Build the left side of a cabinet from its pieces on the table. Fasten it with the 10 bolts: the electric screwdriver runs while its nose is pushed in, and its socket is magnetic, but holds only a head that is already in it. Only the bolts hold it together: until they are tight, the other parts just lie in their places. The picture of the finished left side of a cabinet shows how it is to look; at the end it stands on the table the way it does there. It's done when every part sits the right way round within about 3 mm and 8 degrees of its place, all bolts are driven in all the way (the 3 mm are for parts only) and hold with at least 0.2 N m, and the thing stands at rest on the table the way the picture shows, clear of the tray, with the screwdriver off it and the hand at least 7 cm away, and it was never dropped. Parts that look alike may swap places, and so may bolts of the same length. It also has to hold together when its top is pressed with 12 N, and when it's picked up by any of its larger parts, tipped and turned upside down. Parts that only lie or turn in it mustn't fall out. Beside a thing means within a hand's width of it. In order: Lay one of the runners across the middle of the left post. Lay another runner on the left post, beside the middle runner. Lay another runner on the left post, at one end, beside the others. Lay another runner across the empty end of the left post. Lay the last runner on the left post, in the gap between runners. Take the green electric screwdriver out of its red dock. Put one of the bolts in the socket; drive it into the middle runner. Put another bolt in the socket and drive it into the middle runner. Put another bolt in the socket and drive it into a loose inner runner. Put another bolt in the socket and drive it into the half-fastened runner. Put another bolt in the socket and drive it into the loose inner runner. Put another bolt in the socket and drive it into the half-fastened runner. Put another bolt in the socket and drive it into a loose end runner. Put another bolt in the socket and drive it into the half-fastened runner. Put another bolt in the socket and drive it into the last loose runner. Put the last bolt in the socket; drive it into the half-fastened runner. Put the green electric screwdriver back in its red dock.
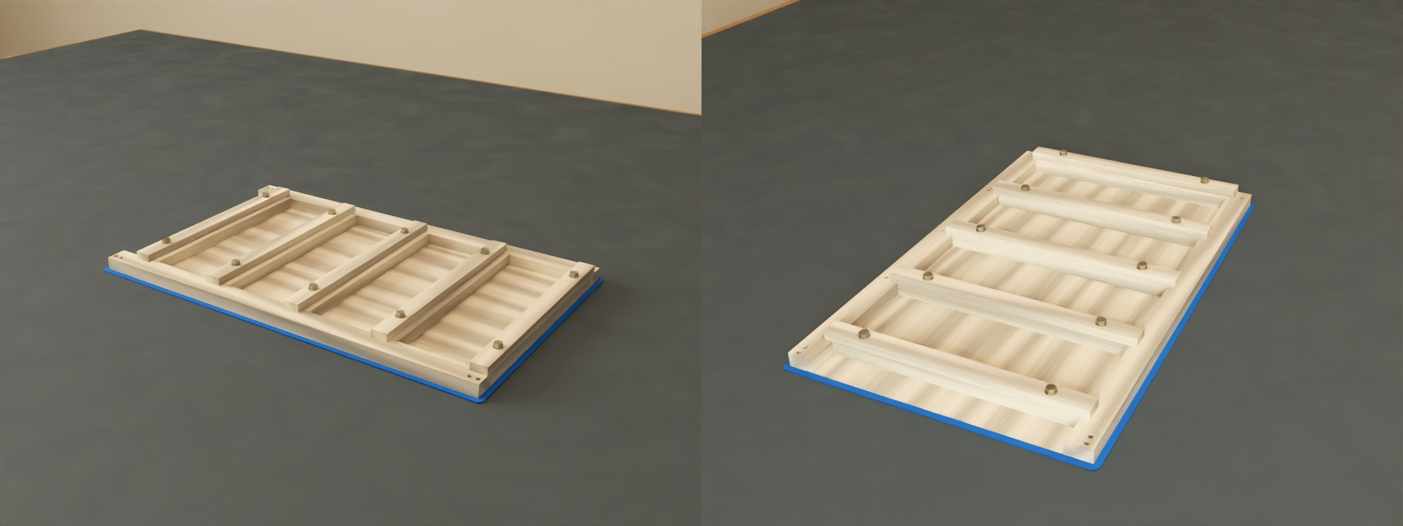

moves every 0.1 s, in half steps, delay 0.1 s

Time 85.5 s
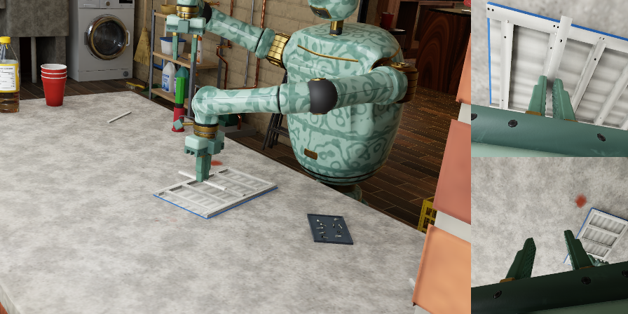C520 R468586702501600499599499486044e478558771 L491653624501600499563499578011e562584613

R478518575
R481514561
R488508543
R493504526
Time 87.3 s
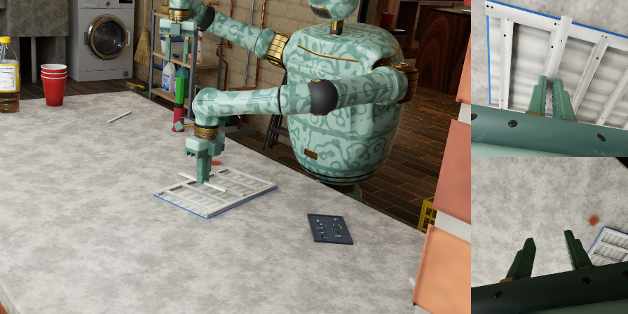C520 R462590719501600499599499486044e481562785 L492655622502600500563499578011e563585612

L507522486
L504518492
L502512496
L502510498
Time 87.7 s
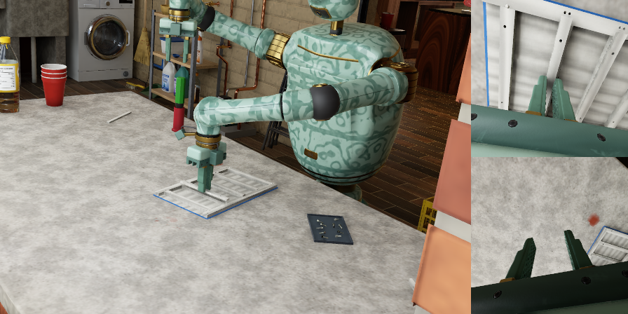C520 R462590719501600499599499486044e481562785 L494659620502600500563499578011e564588611

L502508500
hold
hold
hold
hold
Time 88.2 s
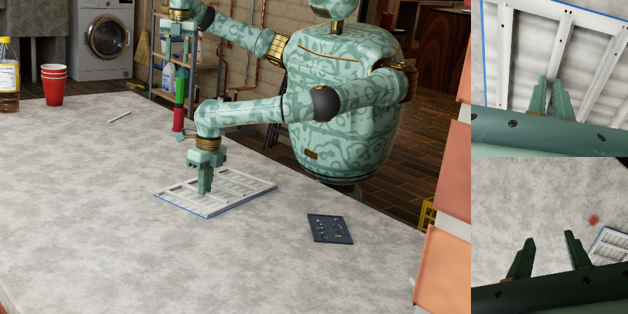C520 R462590720501600499599499486044e481562785 L494660620501600500563499578011e564588611

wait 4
L502504498498500500514
L502504498498500500510
hold
hold
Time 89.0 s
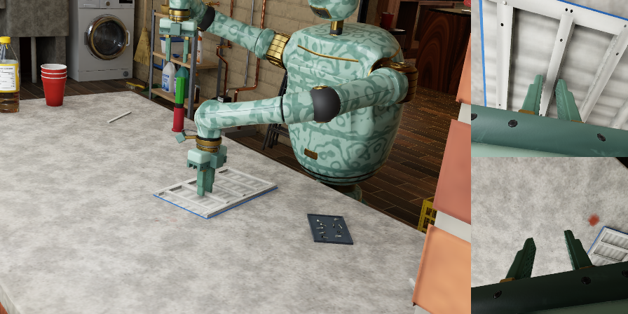C520 R462590719501600499599499486044e481562785 L494661619501600499563500578021e564589611

L500494500500500500506
L500484500
L502470502500500500513
L502456502
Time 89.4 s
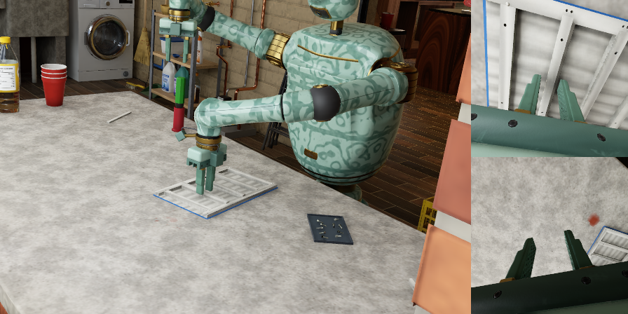C520 R462590719501600500599499486044e481562785 L494657619501600499563500578039e564586610

L502458500500500500505
L500470500
L500482500
hold
